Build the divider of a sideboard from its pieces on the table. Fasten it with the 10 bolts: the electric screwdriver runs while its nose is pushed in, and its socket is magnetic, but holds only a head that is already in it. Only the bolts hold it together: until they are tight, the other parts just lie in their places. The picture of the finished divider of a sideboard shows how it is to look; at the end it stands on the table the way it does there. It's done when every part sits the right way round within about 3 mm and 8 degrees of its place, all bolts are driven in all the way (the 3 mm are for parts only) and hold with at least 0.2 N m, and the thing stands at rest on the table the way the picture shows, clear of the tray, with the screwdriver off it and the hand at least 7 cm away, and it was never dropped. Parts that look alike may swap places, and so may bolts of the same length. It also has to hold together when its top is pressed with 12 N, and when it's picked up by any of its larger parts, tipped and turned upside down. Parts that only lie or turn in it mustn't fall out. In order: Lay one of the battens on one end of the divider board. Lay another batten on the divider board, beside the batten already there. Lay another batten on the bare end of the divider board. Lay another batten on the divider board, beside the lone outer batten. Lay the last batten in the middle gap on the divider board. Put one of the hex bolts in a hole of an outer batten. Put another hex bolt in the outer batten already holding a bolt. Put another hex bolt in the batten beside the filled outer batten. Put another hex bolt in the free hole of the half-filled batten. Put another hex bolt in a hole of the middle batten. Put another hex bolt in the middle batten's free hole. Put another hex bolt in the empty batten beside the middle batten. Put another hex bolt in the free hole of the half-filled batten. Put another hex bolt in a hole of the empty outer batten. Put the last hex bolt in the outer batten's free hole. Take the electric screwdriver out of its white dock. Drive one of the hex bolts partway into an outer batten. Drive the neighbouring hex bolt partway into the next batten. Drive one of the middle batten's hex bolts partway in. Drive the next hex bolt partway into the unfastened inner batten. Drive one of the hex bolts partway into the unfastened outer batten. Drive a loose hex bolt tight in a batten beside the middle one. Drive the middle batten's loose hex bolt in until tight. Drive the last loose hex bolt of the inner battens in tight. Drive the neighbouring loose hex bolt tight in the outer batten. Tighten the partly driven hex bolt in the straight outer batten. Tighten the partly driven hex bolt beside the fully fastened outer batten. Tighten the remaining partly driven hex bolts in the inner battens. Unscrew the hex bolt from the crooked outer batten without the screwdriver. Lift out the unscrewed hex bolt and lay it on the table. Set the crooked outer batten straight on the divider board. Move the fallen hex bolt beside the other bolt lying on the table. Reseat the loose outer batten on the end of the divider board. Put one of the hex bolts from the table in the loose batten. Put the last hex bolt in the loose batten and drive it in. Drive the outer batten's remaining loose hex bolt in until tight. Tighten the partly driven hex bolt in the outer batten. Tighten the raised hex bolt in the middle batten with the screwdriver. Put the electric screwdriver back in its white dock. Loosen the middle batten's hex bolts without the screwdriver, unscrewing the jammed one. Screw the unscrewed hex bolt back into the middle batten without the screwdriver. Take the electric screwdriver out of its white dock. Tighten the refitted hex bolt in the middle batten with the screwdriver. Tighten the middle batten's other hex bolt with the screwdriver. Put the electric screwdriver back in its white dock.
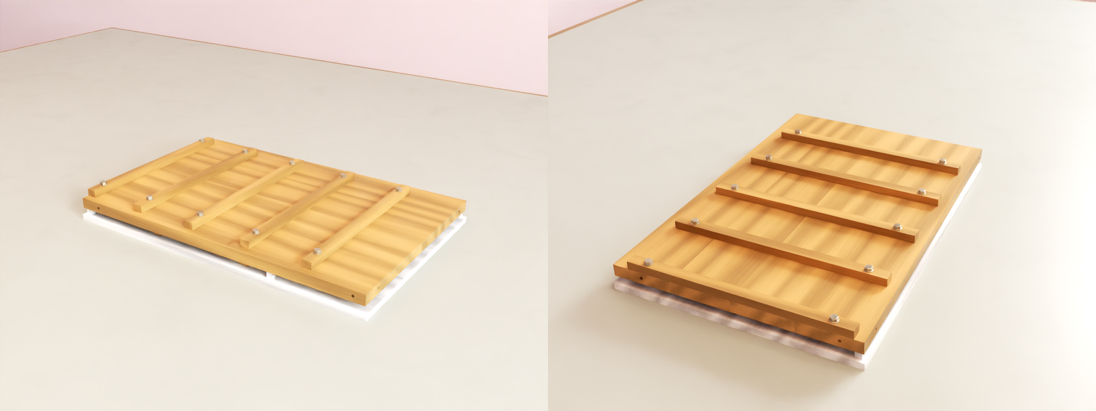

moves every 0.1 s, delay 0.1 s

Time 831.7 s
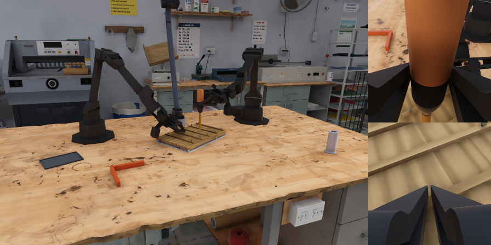C517 R505611564569563535541506409003 L517575551410538477477504597030

hold
hold
hold
R496507499
hold
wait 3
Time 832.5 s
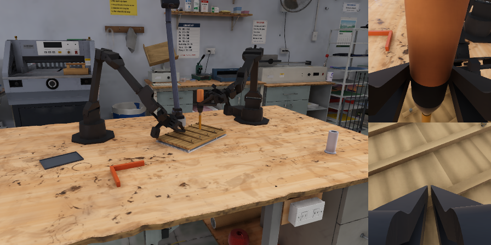C517 R505611564569563535541506409003 L517575551410538477477504597030

hold
hold
hold
hold
hold
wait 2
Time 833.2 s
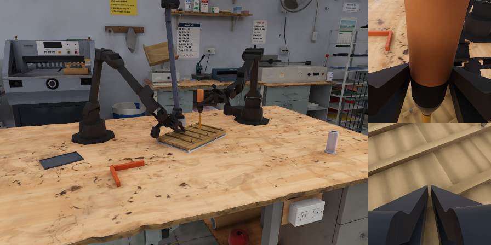C517 R505611564569563535541506409003 L517575551410538477477504597030

hold
hold
hold
hold
hold
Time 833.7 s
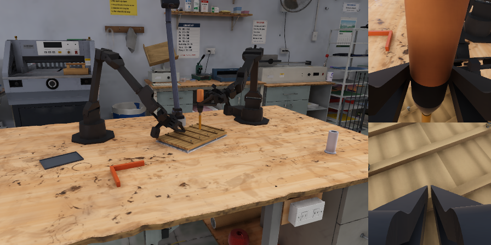C517 R505611564569563535541506409003 L517575551410538477477504597030

hold
hold
hold
hold
hold
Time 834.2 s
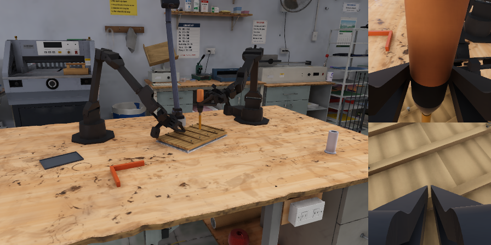C517 R505611564569563535541506409003 L517575551410538477477504597030

hold
hold
hold
hold
hold
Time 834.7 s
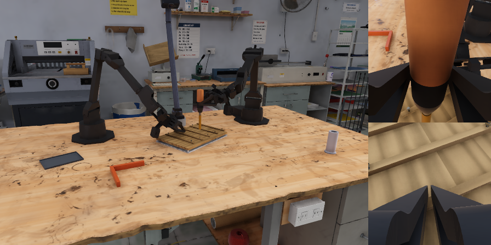C517 R505611564569563535541506409003 L517575551410538477477504597030

hold
hold
hold
hold
hold
